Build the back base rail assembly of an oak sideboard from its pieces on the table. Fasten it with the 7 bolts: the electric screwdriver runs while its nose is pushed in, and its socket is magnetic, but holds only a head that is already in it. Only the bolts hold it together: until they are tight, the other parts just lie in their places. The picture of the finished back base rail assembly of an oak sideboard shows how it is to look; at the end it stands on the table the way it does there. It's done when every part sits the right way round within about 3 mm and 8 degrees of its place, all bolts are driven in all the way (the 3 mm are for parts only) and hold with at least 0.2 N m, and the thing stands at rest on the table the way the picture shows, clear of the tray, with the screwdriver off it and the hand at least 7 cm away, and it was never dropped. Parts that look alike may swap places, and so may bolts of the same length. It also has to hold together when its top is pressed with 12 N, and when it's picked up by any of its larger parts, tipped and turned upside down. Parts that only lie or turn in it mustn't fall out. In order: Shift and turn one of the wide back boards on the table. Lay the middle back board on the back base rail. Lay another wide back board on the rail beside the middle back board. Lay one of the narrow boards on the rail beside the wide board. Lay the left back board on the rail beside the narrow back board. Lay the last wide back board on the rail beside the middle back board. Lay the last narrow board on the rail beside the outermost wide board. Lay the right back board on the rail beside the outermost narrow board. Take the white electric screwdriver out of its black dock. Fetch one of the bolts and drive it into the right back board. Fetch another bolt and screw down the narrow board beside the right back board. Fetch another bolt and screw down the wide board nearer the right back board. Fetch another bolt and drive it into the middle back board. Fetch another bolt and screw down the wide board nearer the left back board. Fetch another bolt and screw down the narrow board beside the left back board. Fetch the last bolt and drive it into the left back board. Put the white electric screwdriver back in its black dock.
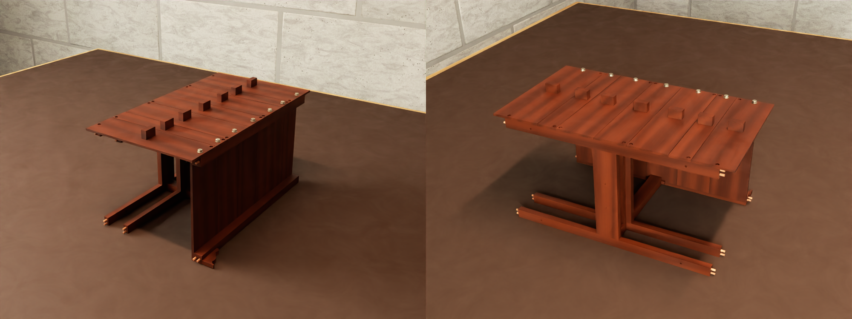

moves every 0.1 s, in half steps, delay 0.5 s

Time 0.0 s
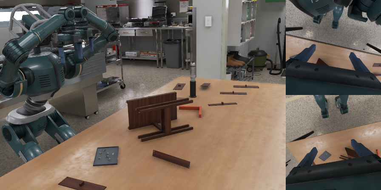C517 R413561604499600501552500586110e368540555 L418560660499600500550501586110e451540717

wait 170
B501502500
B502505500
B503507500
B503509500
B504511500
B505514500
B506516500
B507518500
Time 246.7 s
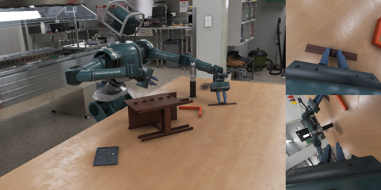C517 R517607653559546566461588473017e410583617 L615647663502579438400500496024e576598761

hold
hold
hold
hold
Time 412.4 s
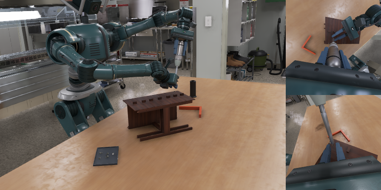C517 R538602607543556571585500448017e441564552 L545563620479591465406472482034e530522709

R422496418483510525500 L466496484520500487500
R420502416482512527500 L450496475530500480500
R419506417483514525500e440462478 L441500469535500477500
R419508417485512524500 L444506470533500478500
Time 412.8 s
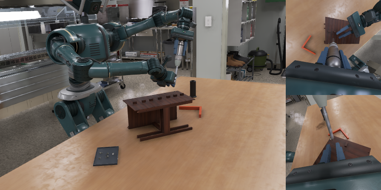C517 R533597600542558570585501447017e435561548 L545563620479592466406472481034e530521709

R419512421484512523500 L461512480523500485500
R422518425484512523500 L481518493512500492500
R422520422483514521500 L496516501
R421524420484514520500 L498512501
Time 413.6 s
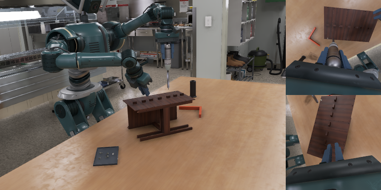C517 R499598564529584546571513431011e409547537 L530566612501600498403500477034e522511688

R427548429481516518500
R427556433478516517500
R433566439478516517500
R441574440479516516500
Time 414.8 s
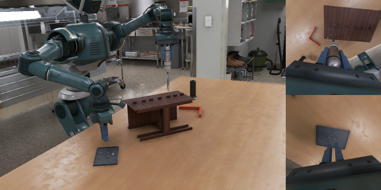C517 R456633520502600503541502409011e388550537 L530568612501600499403500477034e522512688

hold
hold
hold
hold
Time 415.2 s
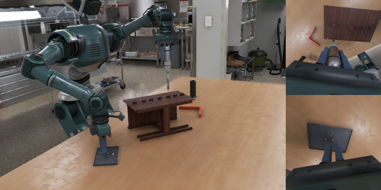C517 R454643518501600501540500408011e390553537 L530568612501600499403500477034e522513688

hold
hold
hold
hold
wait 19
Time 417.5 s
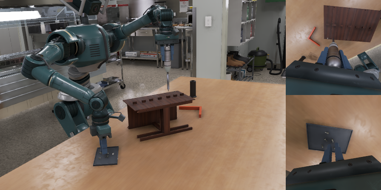C517 R454644518502600501540500408011e390553537 L530568612501600499403500477034e522513688

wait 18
R498504501498502501500 L498500501
R499512503 L499504503
R501522502500502500500 L499504503
R502526499 L499504503
R502522499 L497502502
R502516499500500500489 L498502501
L498502501
R500502500 L498502501
L498502501
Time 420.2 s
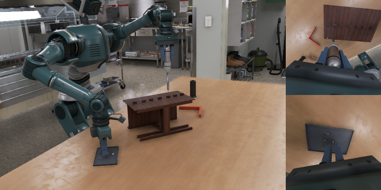C517 R454646519501600500538500408011e391554537 L529569612501600499403500477034e523513689

L500502500
hold
L499500498
hold
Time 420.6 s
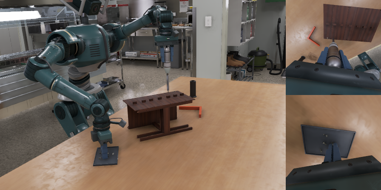C517 R455650518501600501538500408002e393556537 L529570613501600499403500477034e523513689

hold
L500498500
hold
hold
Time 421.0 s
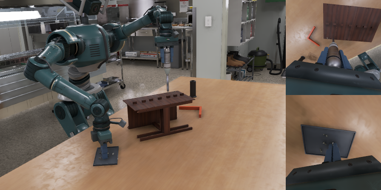C517 R455650518501600501538500408002e393556537 L529571613500600499403500477034e523514689

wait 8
R500490500
R499476503
R501452504
R503432505502500499500
R508414509503498498500
R514404517505496497500
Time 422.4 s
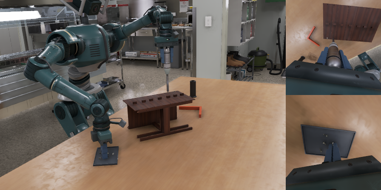C517 R454650518501600501538500408002e393556537 L529571613501600499403500477034e523514689

R522404529508492494500e488470501 L498502501
R530412538513490494500 L498508501
R542420549517488489500 L498512501
R550426558520486487500 L498514501
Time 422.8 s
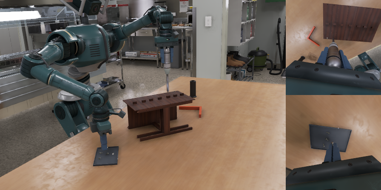C517 R455638519502600501538500408002e389553537 L529571613501600499403500477034e523514689

R559434564519484485500
R566440571519484485500 L499510498
R570454576519484485500 L500510500
R572466577518484483500
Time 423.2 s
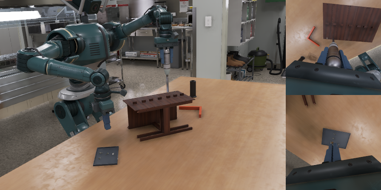C517 R460618526507599508544505410002e386547537 L529572613501600499403501477034e523513689

R571476578518486483500e542498499
R569480579517486482500 L500510500
R570486581517486482500
R574492583517488482500 L502510499
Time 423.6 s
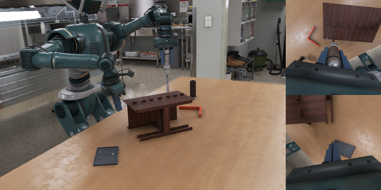C517 R473604541515596523555511417002e390545536 L529573613501600499403501477034e524513689

R577494584517488482500e557512506
R574500583516488480500 L500510500
R573506581515488478500
R572512577516488477500 L499508498
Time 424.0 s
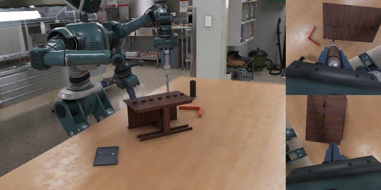C517 R488599559523590537566514426002e400545536 L529573613501600498403501477034e524513689

R570512576517486475500
R568510577518486473500 L502510499
R567516576517488472500e549542523
R564526568516490473500 L500508500
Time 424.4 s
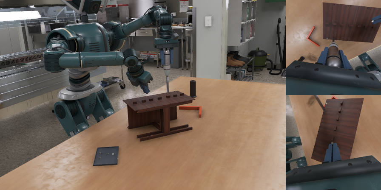C517 R504598577531581550574513434002e412548538 L529573613501600499403501477034e524513689

R550528546513492480500
R532526527507496488500
R513522513503498493500
R503520505 L500510500
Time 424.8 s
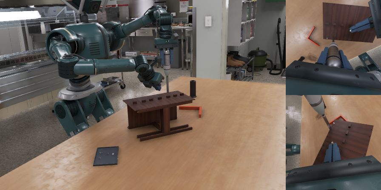C517 R517600592537569562582508443002e424556542 L529573613501600499403501477034e524513689

R500512500
R502510499 L500510500
R502510499
R502510499
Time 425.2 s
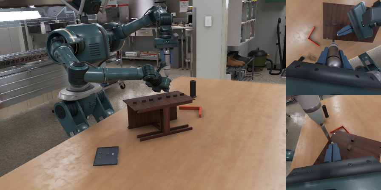C517 R528606604543556571585500448002e432565547 L529573613501600499403501477034e524514689

R502510499
R500508500
R500506500
L500510500
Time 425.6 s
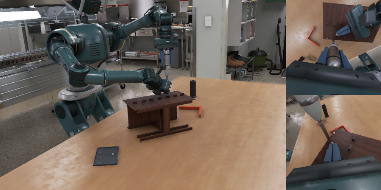C517 R529608604543556571586499448002e432567548 L529573613501600499403501477034e524514689

hold
hold
hold
hold
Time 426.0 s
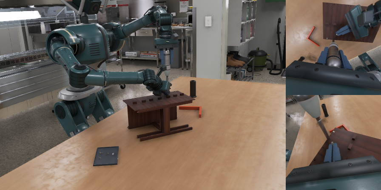C517 R529610604543556571586499448002e432568548 L529573613501600499403501477034e524514689

L499510498
hold
hold
hold
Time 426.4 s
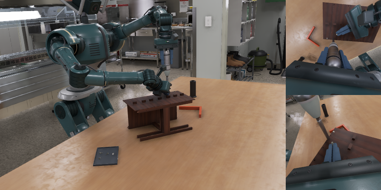C517 R529610604543555571586499448002e432568548 L529574613501600499403501477034e524514689

hold
hold
hold
hold
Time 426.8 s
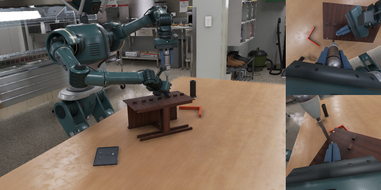C517 R529610604543555571586499448002e432568548 L529574613501600499403501477034e524514689

hold
L500508500
hold
hold
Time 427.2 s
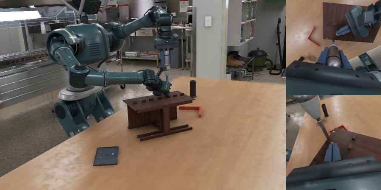C517 R529610604543555571586499448002e432568548 L529574613501600499403501477033e524514689

hold
hold
hold
hold
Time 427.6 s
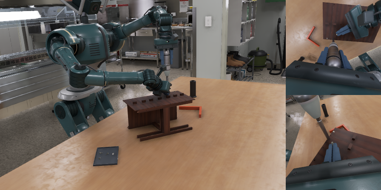C517 R529610604543555571586499448002e432568548 L529574613501600499403501476034e524514689

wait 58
L500504500
L500502500
L500500500
L500498500
L500496500
L500492500
L500484500
R499502498 L500476500
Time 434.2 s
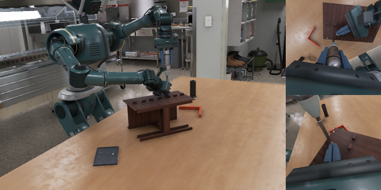C517 R529610604543555571586499448002e432568548 L529573613501600499403501477034e524514689

R500492500 L500472500
R500480500 L501464502
R503466501 L502442503497500502500
R502462499 L508432509490500507500
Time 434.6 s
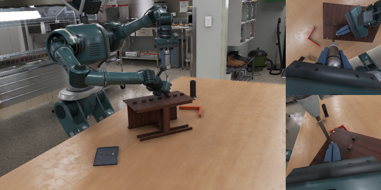C517 R529610604543555571586499448002e432568548 L529573613501600499403501477034e524514689

R500470500 L520440516477500513500
R501484502 L532464522470500520500
R501494502 L540498528463500524500e531534583
L536520526465500523500
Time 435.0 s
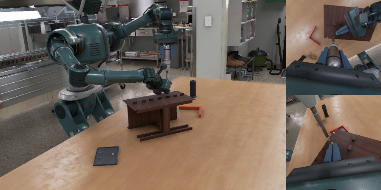C517 R529607604543556571586499448002e432567548 L529566613500600498403500477034e523512690

L521526517477498515500
L506520506488498508500
L499516498
L498510497
